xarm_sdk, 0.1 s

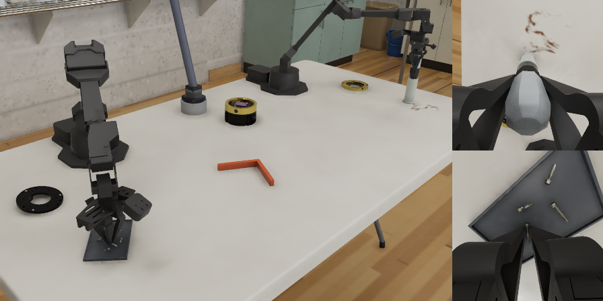R 495 -687 15, 0 0 -100, -28 96 0, 5. L 519 719 151, 0 0 -100, 25 -97 0, 33. Camera 1310 -1138 703, -63 63 -45, 70 71 2
right.set_servo_cartesian([494.5, -687.3, 15.0, 179.9, 0.2, -163.8])
right.set_gripper_position(68)
left.set_servo_cartesian([518.9, 719.0, 151.5, 179.9, -0.1, 14.8])
left.set_gripper_position(426)

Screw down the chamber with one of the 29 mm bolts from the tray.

right.set_servo_cartesian([494.7, -687.7, 15.0, 179.9, 0.2, -163.8])
right.set_gripper_position(0)
left.set_servo_cartesian([518.8, 719.0, 151.5, 179.9, -0.2, 14.8])
left.set_gripper_position(369)
